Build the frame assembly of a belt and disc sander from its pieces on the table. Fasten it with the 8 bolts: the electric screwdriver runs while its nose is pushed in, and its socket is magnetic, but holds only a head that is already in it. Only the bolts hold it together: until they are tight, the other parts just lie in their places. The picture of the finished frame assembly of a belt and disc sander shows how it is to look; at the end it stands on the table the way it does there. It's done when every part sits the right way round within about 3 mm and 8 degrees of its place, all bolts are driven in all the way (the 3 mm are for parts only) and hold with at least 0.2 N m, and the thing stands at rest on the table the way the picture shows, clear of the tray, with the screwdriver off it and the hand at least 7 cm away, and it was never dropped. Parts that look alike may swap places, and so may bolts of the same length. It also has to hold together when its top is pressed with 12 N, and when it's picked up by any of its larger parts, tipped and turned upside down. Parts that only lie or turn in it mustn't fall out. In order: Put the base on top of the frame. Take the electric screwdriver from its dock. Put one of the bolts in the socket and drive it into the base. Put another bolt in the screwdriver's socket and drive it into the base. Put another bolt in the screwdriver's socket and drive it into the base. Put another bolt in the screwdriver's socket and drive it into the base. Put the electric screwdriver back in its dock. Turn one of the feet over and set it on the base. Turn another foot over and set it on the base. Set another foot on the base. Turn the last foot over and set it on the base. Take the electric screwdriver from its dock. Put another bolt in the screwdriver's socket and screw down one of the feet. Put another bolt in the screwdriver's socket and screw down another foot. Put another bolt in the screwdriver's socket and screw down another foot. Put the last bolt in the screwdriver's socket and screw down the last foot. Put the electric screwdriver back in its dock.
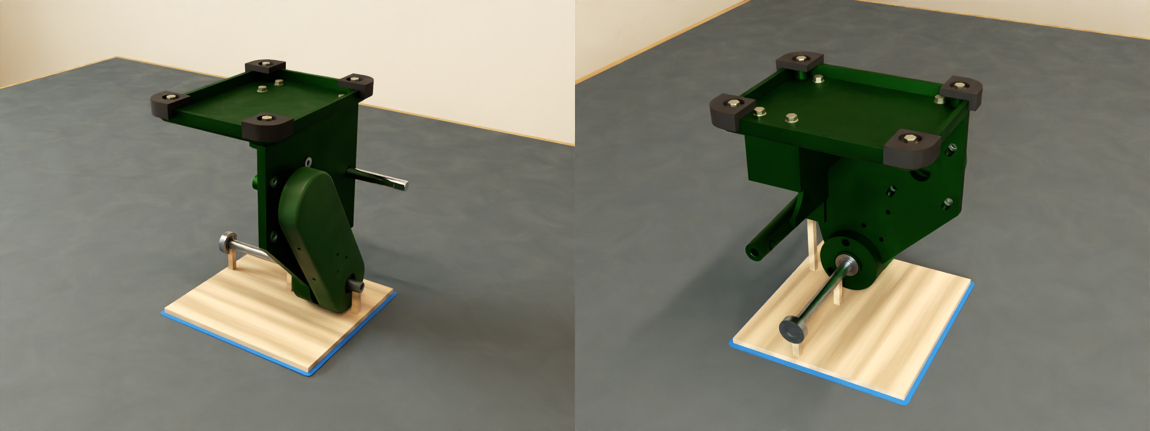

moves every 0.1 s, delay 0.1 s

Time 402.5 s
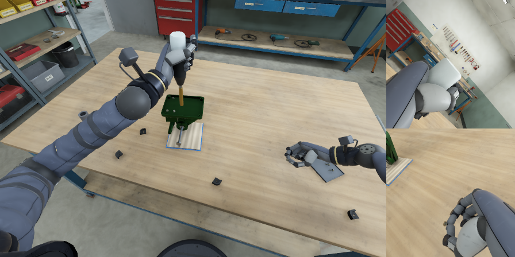C550 R586642331428565476487521597000t517538606i519550608m507545562r490543556l478542551e632579243 L507549359596491526527518406000t537435602i520466573m506467573r491472569l479472567e402598297 E507550

R463486505496492515500 L535495471500515501500
R463486505496492516500 L535496471500515501500e512491514
R464486505496492516500 L536497471500515501500i502491478
R464485504496492515500 L536498472500515501500
R464484504496492515500 L535499473500514501500e516491515
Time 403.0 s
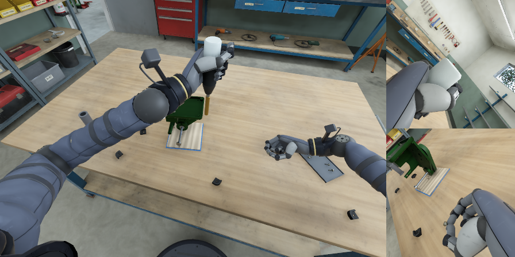C550 R563632333417536458463521591000t517538606i519550608m507545562r490543556l478542551e623590255 L529547340600491495497518402000t537435602i520466573m506467573r491472569l479472567e412595305 E507550

R464482504496492515500 L530500476500512501500
R465481504496492516500 L523500481500510501500
R465481504496492516500e481512521 L514499489500506501500
R465480503496492515500 L505499496
R466478503496492515500
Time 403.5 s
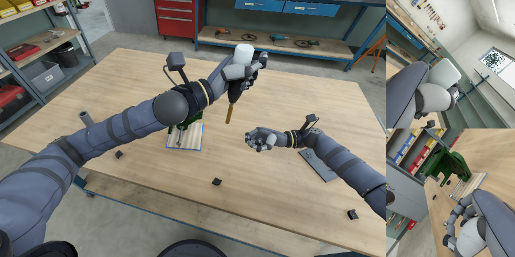C550 R545622335417510445446514583000t517538606i519550608m507545562r490543556l478542551e615596265 L540547331598491481483517403000t537435602i520466573m506467573r491472569l479472567e418593309 E507550

R466477502496492515500e472517517
R467476502496492515500e467520514
R468476501496492515500
R472477499497494512500e473516509
R479476497498496508500e480514502
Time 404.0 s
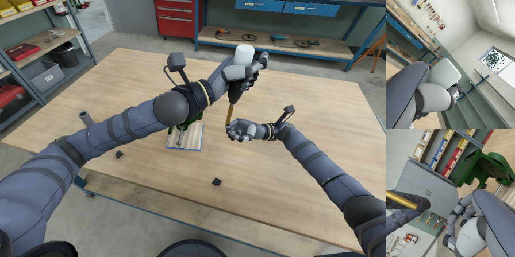C550 R527607335429482432431502572000t517538606i519550608m507545562r490543556l478542551e597607274 L540548331598492481483517403000t537435602i520466573m506467573r491472569l479472567e418594309 E507550

R487481495498498505500
R493486495
R497492497500500500500
hold
R500500500 Lm499488483
